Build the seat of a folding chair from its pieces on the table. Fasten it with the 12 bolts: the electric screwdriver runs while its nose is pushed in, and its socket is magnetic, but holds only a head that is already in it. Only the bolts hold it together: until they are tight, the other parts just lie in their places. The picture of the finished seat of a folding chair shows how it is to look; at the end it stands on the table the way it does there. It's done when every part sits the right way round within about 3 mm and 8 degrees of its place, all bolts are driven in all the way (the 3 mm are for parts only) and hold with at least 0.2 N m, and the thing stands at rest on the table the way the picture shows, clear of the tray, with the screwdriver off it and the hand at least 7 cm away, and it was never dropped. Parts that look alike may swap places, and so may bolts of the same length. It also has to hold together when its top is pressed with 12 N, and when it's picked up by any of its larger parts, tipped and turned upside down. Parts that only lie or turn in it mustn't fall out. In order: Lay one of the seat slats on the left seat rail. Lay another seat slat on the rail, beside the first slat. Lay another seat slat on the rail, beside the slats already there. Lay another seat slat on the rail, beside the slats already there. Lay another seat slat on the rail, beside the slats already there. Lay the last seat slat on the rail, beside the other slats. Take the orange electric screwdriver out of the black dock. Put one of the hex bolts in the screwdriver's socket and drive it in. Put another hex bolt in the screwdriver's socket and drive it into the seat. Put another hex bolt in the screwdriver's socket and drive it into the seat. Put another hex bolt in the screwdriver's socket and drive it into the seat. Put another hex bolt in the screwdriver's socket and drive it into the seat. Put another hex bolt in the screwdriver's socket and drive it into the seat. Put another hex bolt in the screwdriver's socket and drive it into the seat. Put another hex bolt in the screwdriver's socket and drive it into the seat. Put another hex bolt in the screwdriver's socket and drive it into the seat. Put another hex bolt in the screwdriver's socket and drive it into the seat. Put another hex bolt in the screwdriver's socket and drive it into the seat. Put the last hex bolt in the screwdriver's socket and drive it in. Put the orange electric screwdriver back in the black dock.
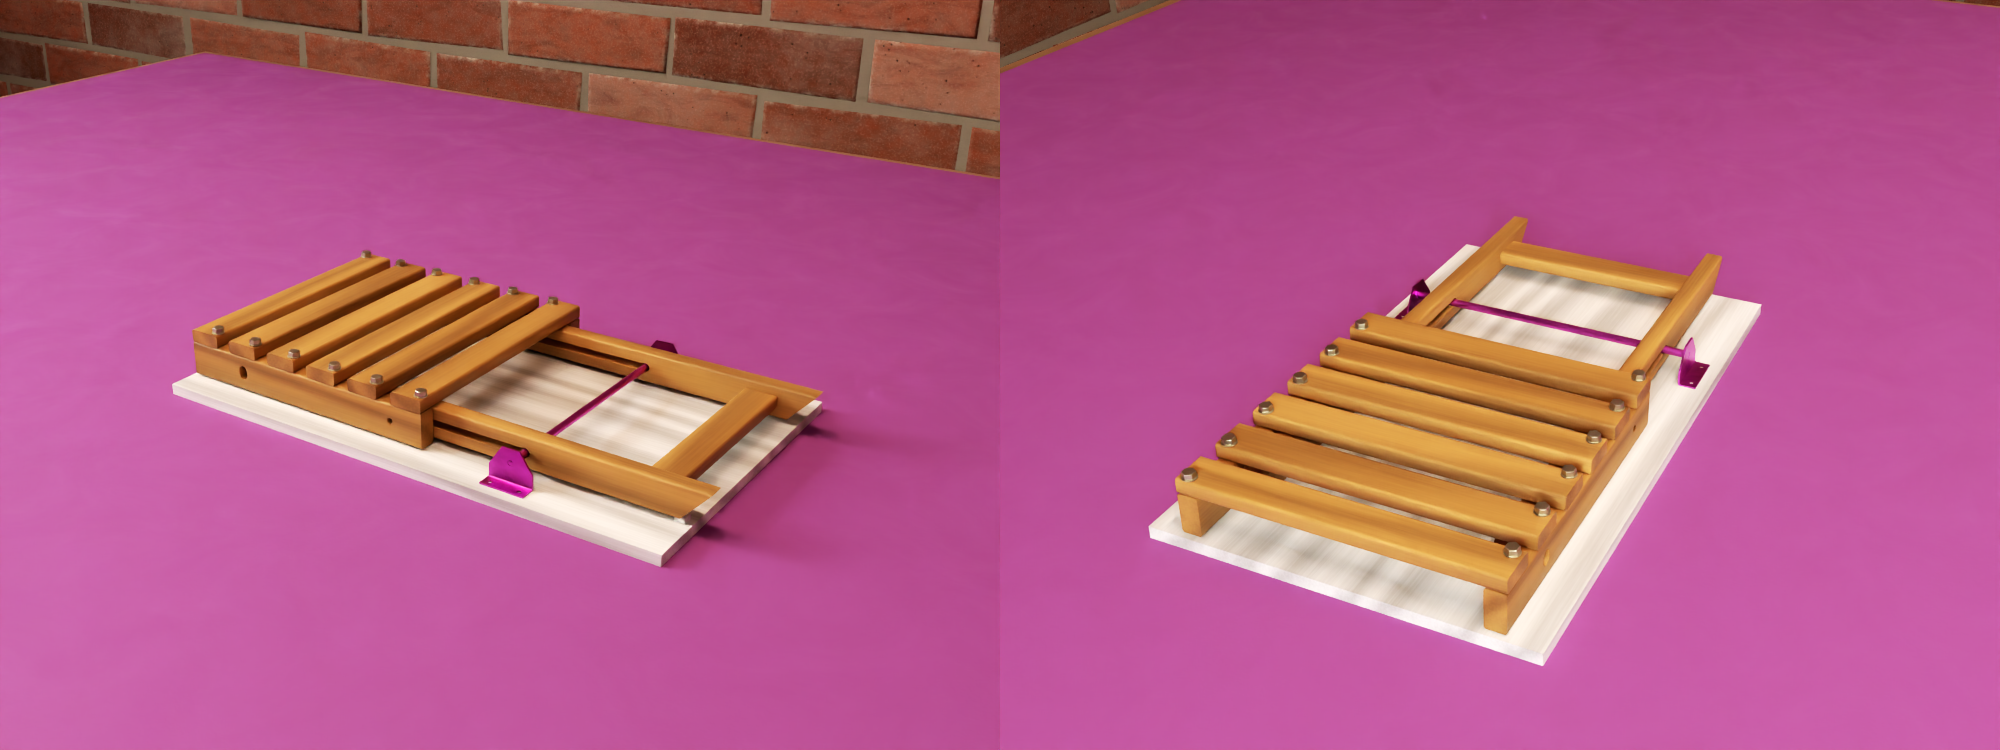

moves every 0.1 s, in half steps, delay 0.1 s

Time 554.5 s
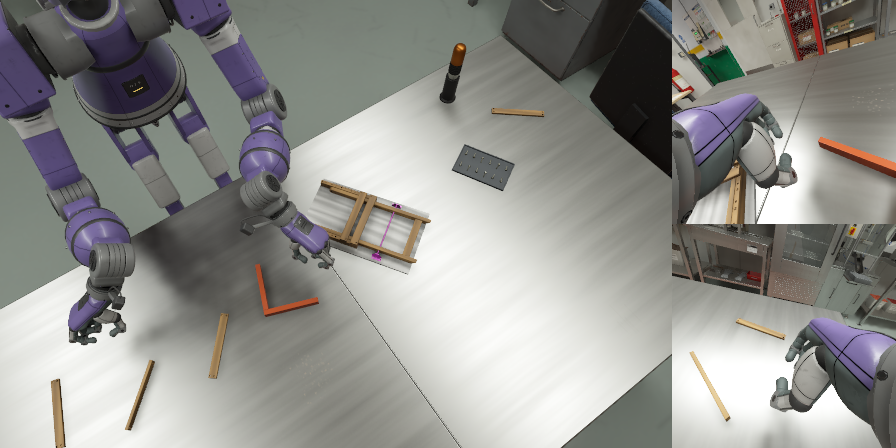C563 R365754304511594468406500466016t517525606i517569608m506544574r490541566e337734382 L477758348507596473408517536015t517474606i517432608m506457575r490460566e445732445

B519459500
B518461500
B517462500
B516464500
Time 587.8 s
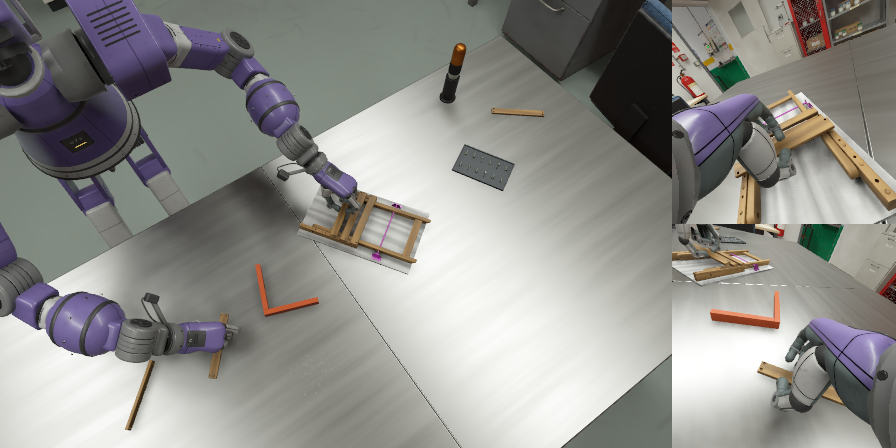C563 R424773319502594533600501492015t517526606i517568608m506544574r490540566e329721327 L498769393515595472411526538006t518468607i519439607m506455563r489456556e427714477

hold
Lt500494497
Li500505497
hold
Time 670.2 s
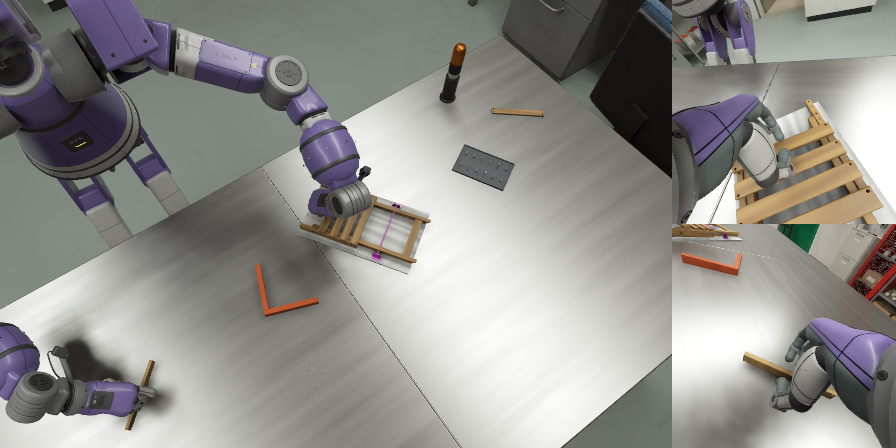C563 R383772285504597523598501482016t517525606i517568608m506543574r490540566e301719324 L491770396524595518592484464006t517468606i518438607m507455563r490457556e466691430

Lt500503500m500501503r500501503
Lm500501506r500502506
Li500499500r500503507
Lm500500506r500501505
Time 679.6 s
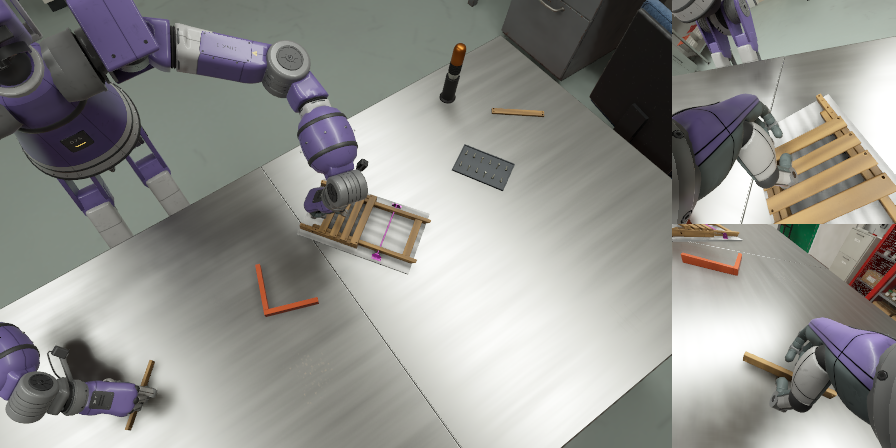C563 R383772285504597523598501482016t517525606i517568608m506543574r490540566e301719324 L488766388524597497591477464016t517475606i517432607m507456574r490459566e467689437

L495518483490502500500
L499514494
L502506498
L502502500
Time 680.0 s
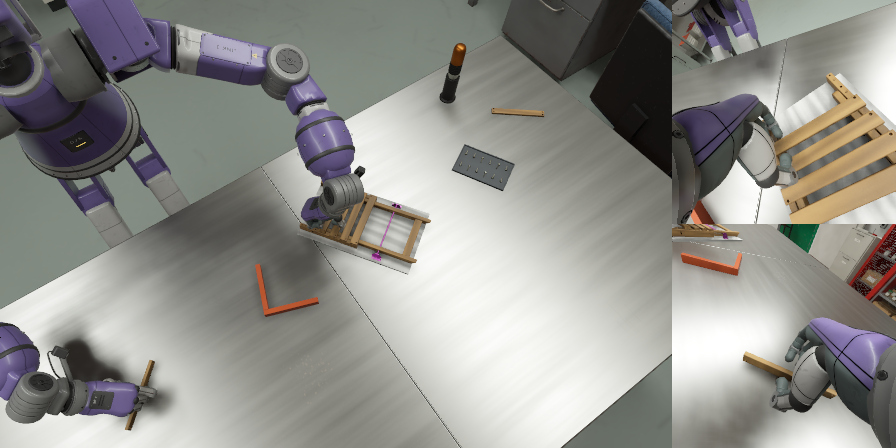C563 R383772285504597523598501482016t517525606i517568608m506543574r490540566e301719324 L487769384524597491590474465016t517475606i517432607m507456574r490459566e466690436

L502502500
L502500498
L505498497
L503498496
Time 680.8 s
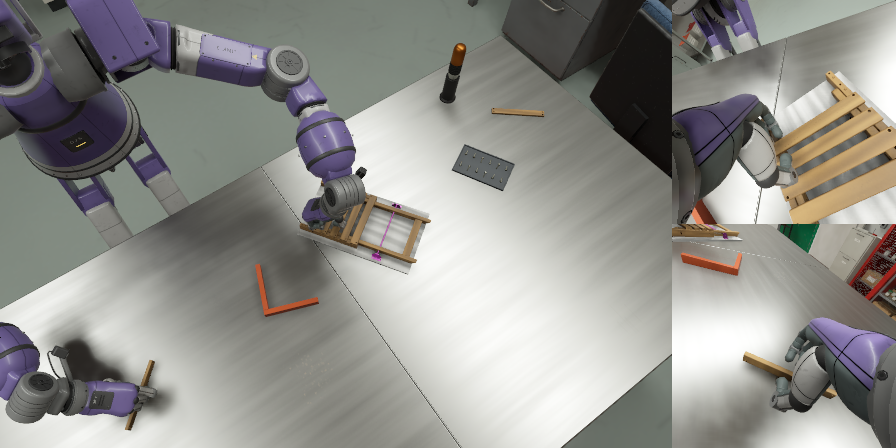C563 R383772285504597523598501482016t517525606i517568608m506543574r490540566e301719324 L488767384524597491590475464016t517475606i517432607m507456574r490459566e467689436

L511480541520496500500
L516486554527494499500
L519490561531494498500
L516492554529494499500
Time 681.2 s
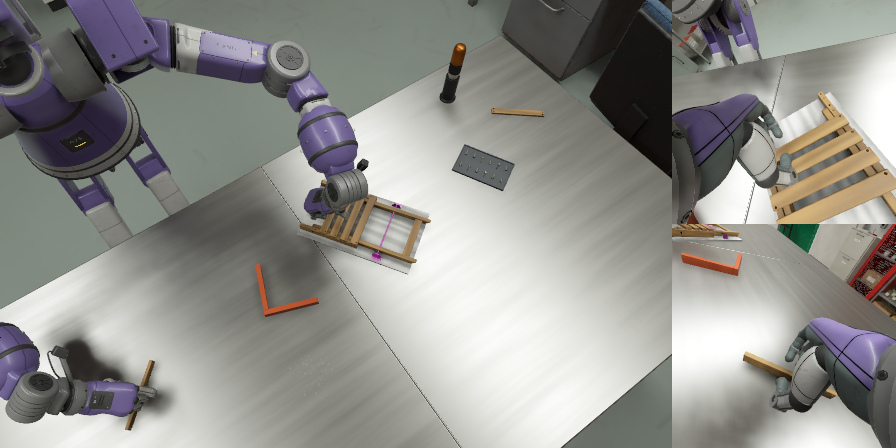C563 R383772285504597523598501482016t517525606i517568608m506543574r490540566e301719324 L490764393524597506591480464016t517475606i517432607m507456574r490459566e467688437

L510494534520496500500
L503498517
hold
hold
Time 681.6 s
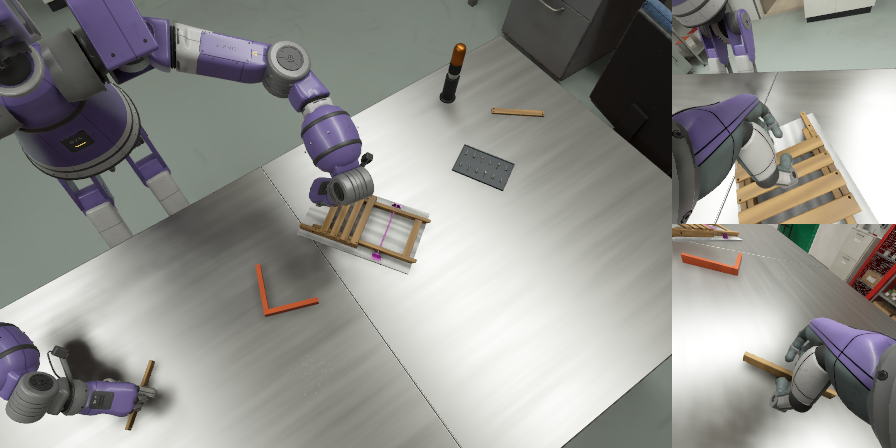C563 R383772285504597523598501482016t517525606i517568608m506543574r490540566e301719324 L492763400524595518592483464016t517475606i517432607m507456574r490459566e467687436

hold
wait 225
R499502496
R498504491
R496508489
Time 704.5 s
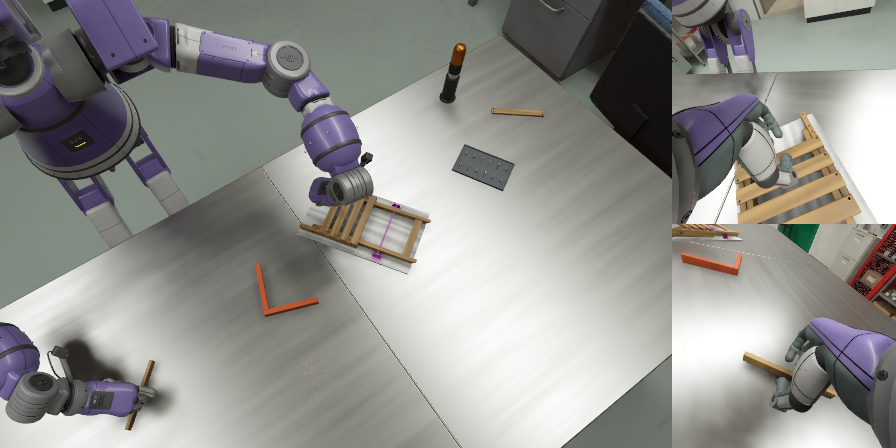C563 R383772284504597523598501482016t517525606i517568608m506543574r490540566e302718323 L492763400524595518592483464016t517475606i517432607m507456574r490459566e467687436

R496514491
R495518493
R496516497
R496508501
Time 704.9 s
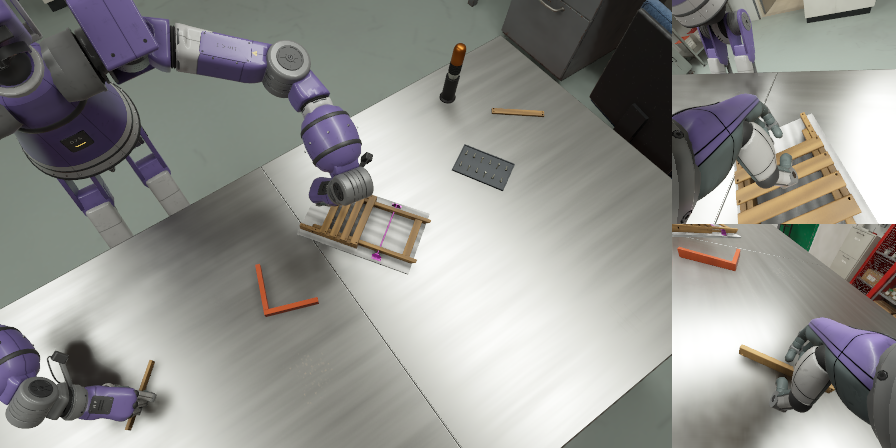C563 R382776283504597524598501482016t517525606i517568608m506543574r490540566e303719323 L492763400524595518592483464016t517475606i517432607m507456574r490459566e467687436

R494502501
R490498500
R490498500
R492498500
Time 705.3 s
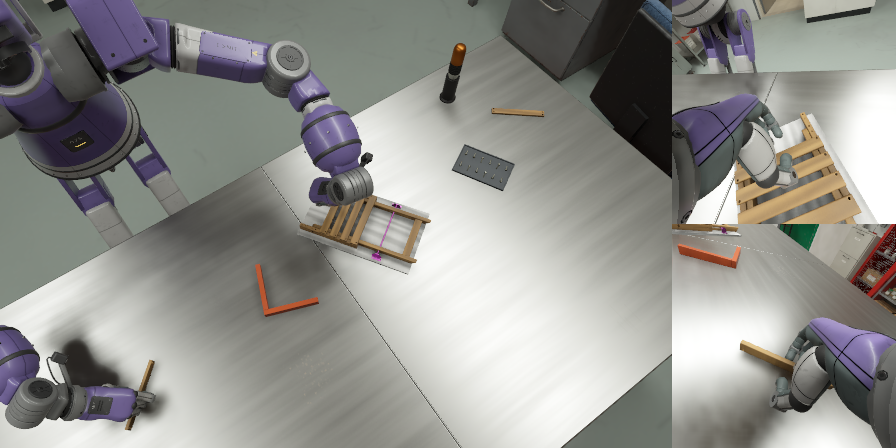C563 R380776283504597523598500482016t517525606i517568608m506543574r490540566e301719324 L492763400524595518592483464016t517475606i517432607m507456574r490459566e467687436

R494498501
R494498501
R493496503
R495494505502500500500
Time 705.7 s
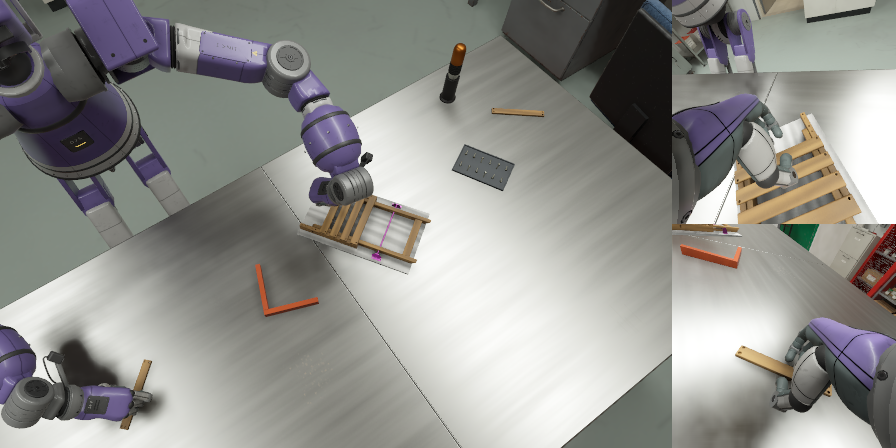C563 R379775283504597523598501482016t517525606i517568608m506543574r490540566e300719324 L492763400524595518592483464016t517475606i517432607m507456574r490459566e467687436

R500492508504500499500
R505490515508500500500
R510490522511500498500
R514492525513500498500
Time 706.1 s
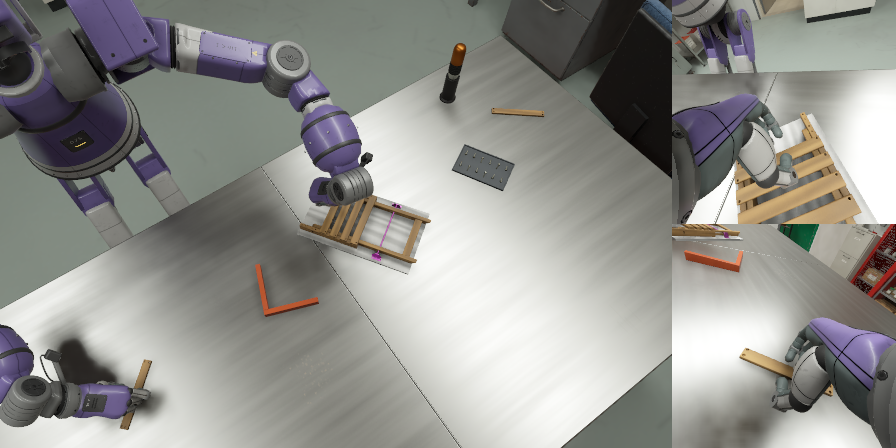C563 R379773286504596527598501482016t517525606i517568608m506543574r490540566e299719324 L492763400524595518592483464016t517475606i517432607m507456574r490459566e467687436

R512496525511500498500
R507498516506500499500
R503500507504500499500
R502500502
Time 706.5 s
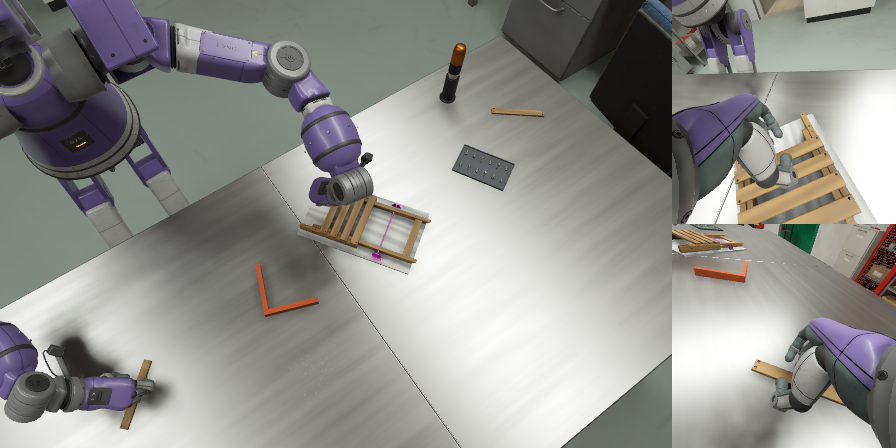C563 R381772290505594533598501482016t517525606i517568608m506543574r490540566e300719325 L492763400524595518592483464016t517475606i517432607m507456574r490459566e467687436

hold
hold
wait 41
R500502500
R502506500
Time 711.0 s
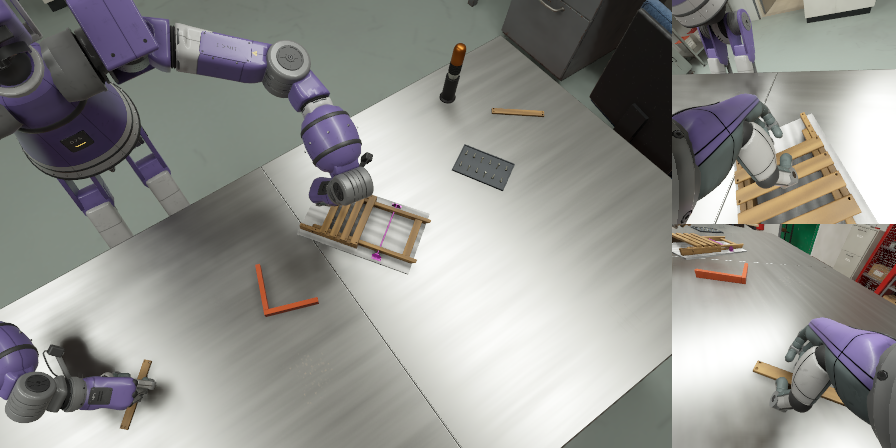C563 R381772290506594534598501482016t517525606i517568608m506543574r490540566e300720325 L492763400524595518592483464016t517475606i517432607m507456574r490459566e467687436

R502508500
R502510500
R502510500
R502512500
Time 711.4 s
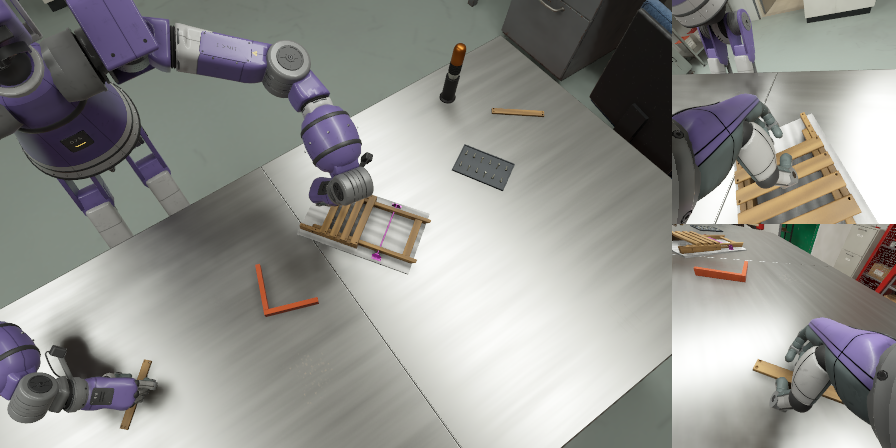C563 R382774290506594534598501482016t517525606i517568608m506543574r490540566e301720325 L492763400524595518592483464016t517475606i517432607m507456574r490459566e467687436

R500512500
R498512500
R498512500
R500512500
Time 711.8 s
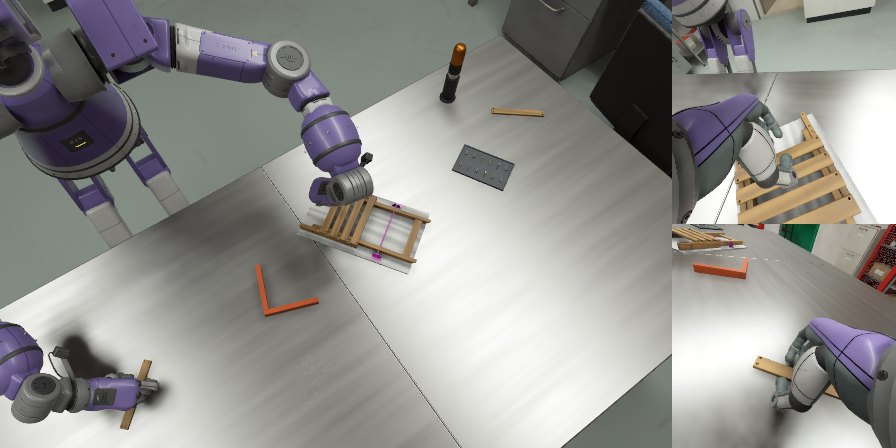C563 R382777290506594534598501482016t517525606i517568608m506543574r490540566e302721326 L492763400524595518592483464016t517475606i517432607m507456574r490459566e467687436

R500510500
R500508500
R500500500
hold
hold
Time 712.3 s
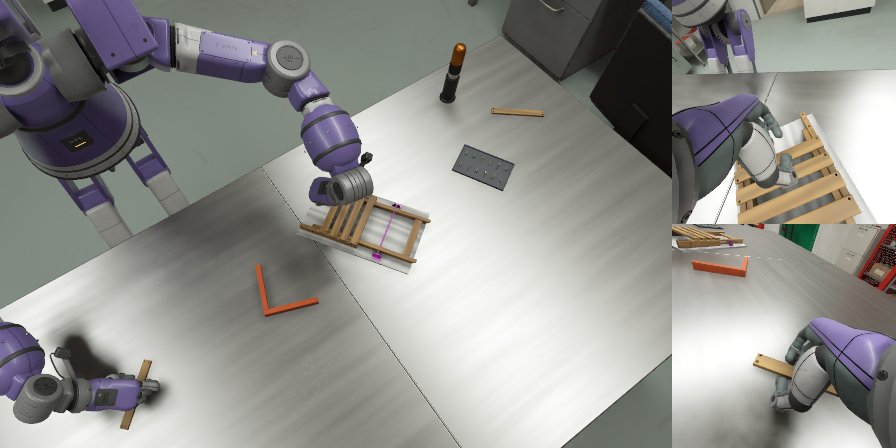C563 R382778290506594534598501482016t518525606i517568608m506543574r490540566e302721326 L492763400524595518592483464016t517475606i517432607m507456574r490459566e467688436

hold
Rt499500500
Ri499500500
hold
Rt500501500
Rt500503499i500497499m500500499r500500499
Rt500504499m500500497r500500497
Ri500497499
Rt500502500i500498500m500500497r500500497
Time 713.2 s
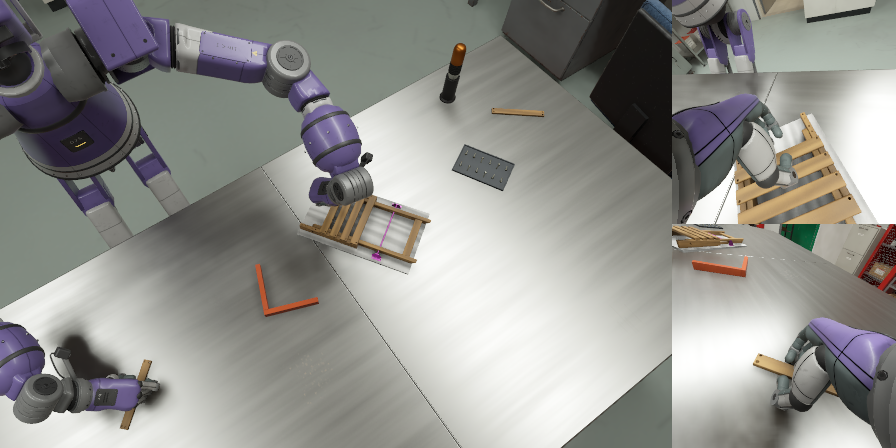C563 R382778290506594534598501482011t517529605i518565607m506543571r490540563e302721326 L492763400524595518592483464016t517475606i517432607m507456574r490459566e467687436

Ri500498500m500500497r500500497
Rt500502500i500498500m500500497
Ri500498500m500500497r500501497
Rt500502500i500498500m500500497
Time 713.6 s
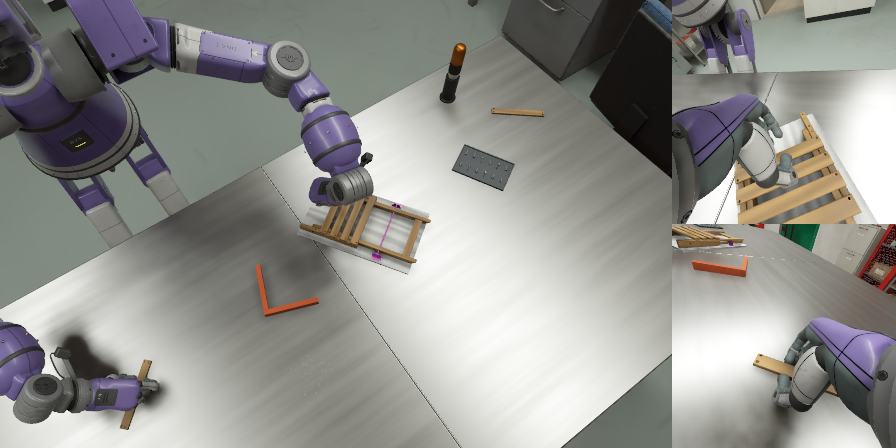C563 R382778290506594534598501482007t517531605i518563607m506543567r490541559e302721326 L492763400524595518592483464016t517475606i517432607m507456574r490459566e467687436

Rt501502500i500498500m500501498
Rt501502500i500498500r500501499
Ri500498500
Rt500503499i500497499
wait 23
Ri501496499
hold
hold
hold
hold
hold
hold
hold
hold
hold
hold
Rt499503499
hold
hold
hold
hold
hold
hold
R500496500t500505498i501495497 L498496498
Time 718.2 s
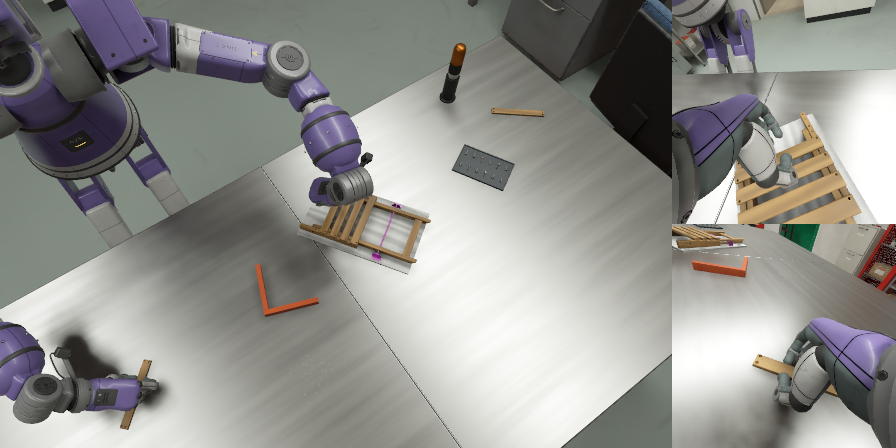C563 R382778290506594534598501482006t517532606i518562608m506544566r490542558e302721326 L492763400524595518592483464016t517475606i517432607m507456574r490459566e467687436

R498486502t500508497i501492496m500500499r500500499 L495488495498502500500
R498468500t501508497m500501498r500501499 L490480488494506499500
R498450500i501491496r500501498 L482472478487512495500
R504438499504504501500t501509496 L472466466479520494500i500499500
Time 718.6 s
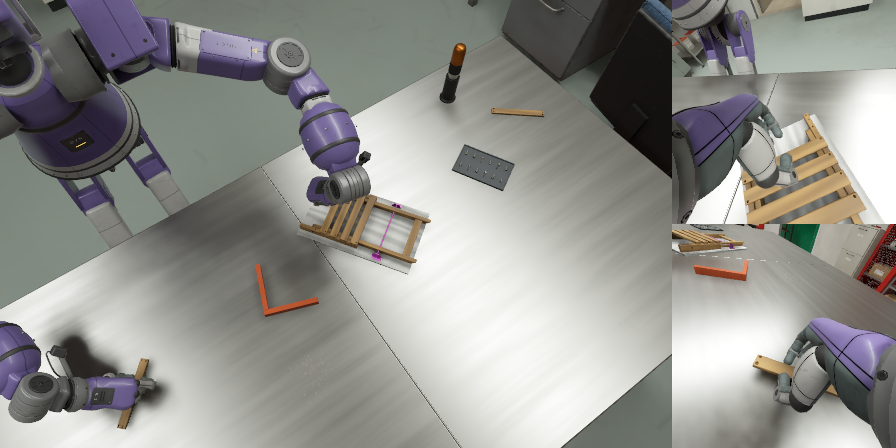C563 R381772290506594533598501482006t517532606i518561607m506545564r490543557e300720325 L490759397526596512590480461016t517475606i517432607m507456574r490459566e468686439

R510432502509508504500m500500499 L462464454473528493500
R520434502519516508500 L454464444467532492500t500501500
R533444500528526511500 L446466441465534491500
R540454502538534515500 L445466437463536491500i500499500
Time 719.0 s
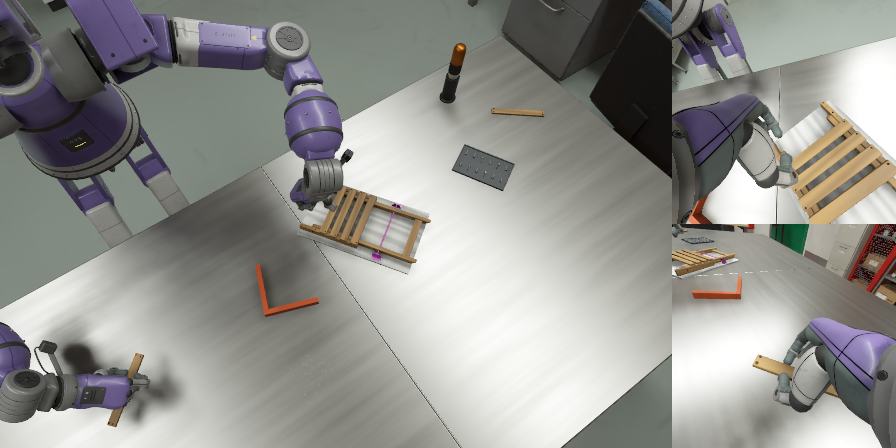C563 R386757291506588547594511468006t517532606i518561608m506545563r490543556e302716321 L479751384532593481576463447017t517475606i517431607m507456574r490459566e468681445

R544462502543540518500 L449470435461538491500
R547464501547542519500 L450470433461538491500t500501500
R544466502547542519500 L451472436463536491500
R544466504549544520500 L450470433461538489500
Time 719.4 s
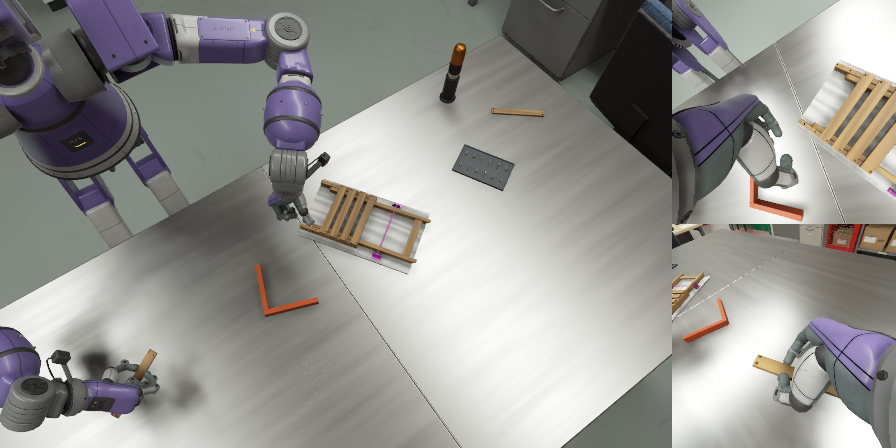C563 R395750292511572568581533452006t517532606i518561608m506545563r490543556e312714318 L470745371530583453560445442018t517476606i517430608m507456574r490459566e468680448

R544466506549546520500 L452472434459538488500
R544468506547546519500 L452476432461538491500
R546470507547544519500 L452484430461540491500
R548474507547544519500 L451490428459540490500
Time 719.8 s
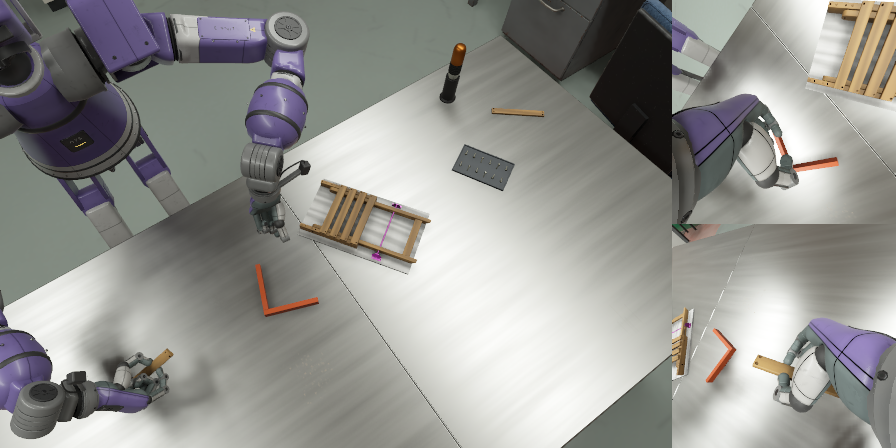C563 R404743294528549583558561445006t517532606i518561608m506545563r490543556e320713317 L459740356519564426539426446018t517476606i517430608m507456574r490459566e467681448

R550474505549544520500 L449492427459540490500e498514487
R546478507547544521500 L446492429459538488500
R543480508547544521500 L447494427459540488500
R543482510549546520500 L445496426459540490500
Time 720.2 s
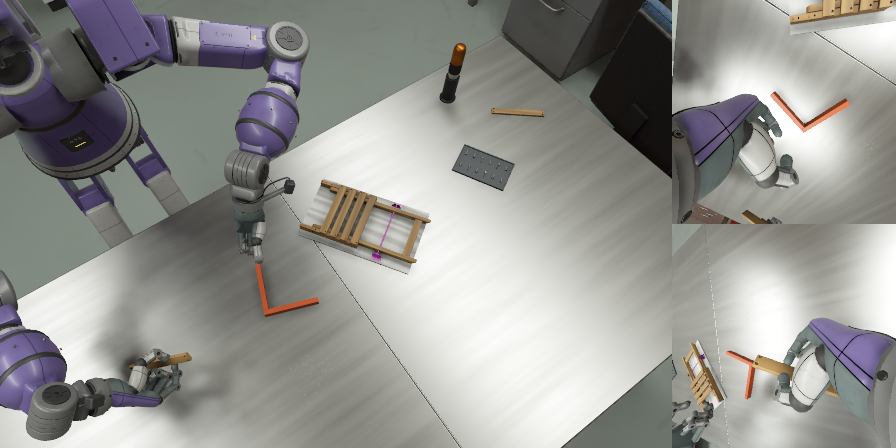C563 R415737295549525583531584456006t517532606i518561608m506545563r490543556e327712317 L448737340499539408520410461018t517476606i517430608m507456574r490459566e467685444

R543482510549546520500 L449496423459540488500
R541482512547544519500 L451498424461538489500
R539478511545542519500 L447498423461536491500
R533480510540536516500 L451496426467532492500e491532449
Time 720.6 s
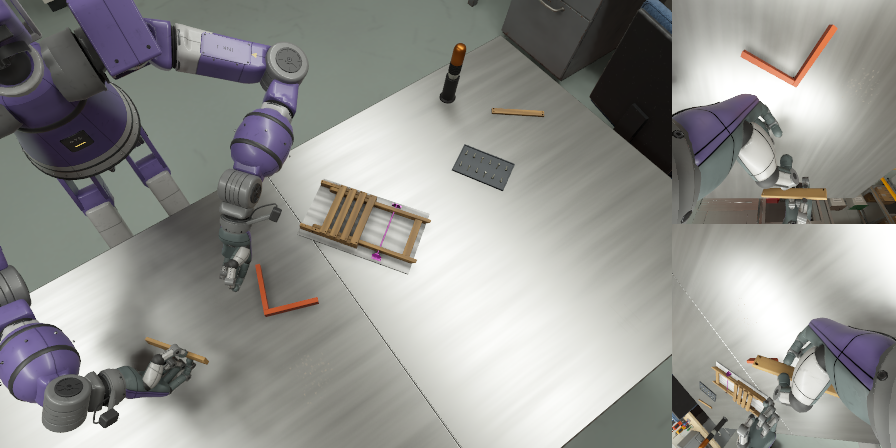C563 R425732297574506567507599484006t517532606i518561608m506545563r490543556e332713320 L434735322472510404505401488018t517476606i517430608m507456574r490459566e465693437

R529484510534530513500 L455496428473526493500
R521490506525522509500 L462498432481518494500
R512496502513512505500 L472504444491508496500
R504500501507506503500 L480504454
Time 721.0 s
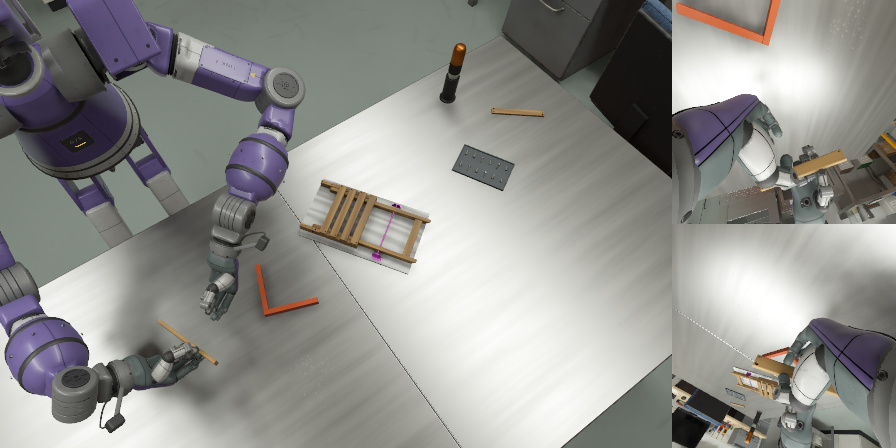C563 R429730298582501557500600498006t517532606i518561608m506545563r490543556e334714322 L427734311462501408500400499018t517476606i517430608m507456574r490459566e462699426

L488504467500500500500
L495502481
L499502494500500500500
hold
